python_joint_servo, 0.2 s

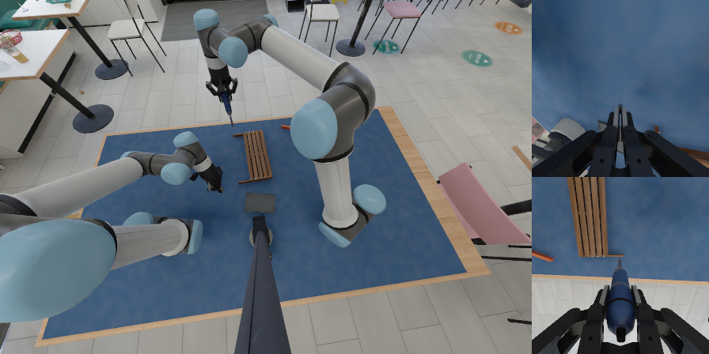R joints 33 32 59 91 90 31, 586 86 280, 0 0 -100, -5 100 0, 30. L joints 13 -12 144 115 73 -87, 236 166 69, -34 -23 -91, 94 -17 -30, 2. Camera -99 -8 843, 43 -6 -90, -13 -99 0
right.servo_j([0.582, 0.557, 1.023, 1.581, 1.572, 0.534])
right.gripper.move(0.030)
left.servo_j([0.235, -0.213, 2.517, 2.009, 1.267, -1.520])
left.gripper.move(0.002)

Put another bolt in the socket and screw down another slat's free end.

right.servo_j([0.582, 0.558, 1.020, 1.578, 1.573, 0.534])
right.gripper.move(0.000)
left.servo_j([0.134, -0.176, 2.480, 1.931, 1.272, -1.490])
left.gripper.move(0.000)
